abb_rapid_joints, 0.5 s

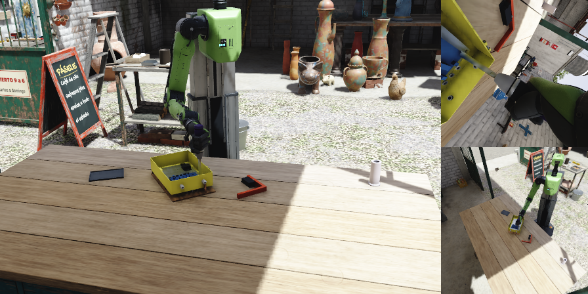R joints 4 17 90 -16 -74, 616 -329 954, 74 -66 -13, 65 75 -13, 0, tips 36 64 102, 20 35 73, 6 35 71, -9 30 66. Torso joints 793. Base. Camera 2179 -750 1590, -88 30 -37, 33 94 -3
MoveAbsJ [4.0,17.3,90.4,-15.7,-73.9], vmax, fine, tool0;
g_MoveTo 0.0;
Set_thumb [36.2,64.0,102.5];
Set_index [19.5,34.9,72.6];
Set_middle [5.5,34.5,71.4];
Set_ring [-8.9,29.5,66.3];
Set_torso [792.7];
Set_base [0.0,0.0,0.0];

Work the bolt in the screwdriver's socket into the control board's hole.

MoveAbsJ [4.4,17.2,89.1,-15.0,-73.8], vmax, fine, tool0;
Set_thumb [34.2,73.6,96.2];
Set_index [20.9,44.6,51.3];
Set_middle [5.6,43.5,52.4];
Set_ring [-9.9,43.5,54.3];
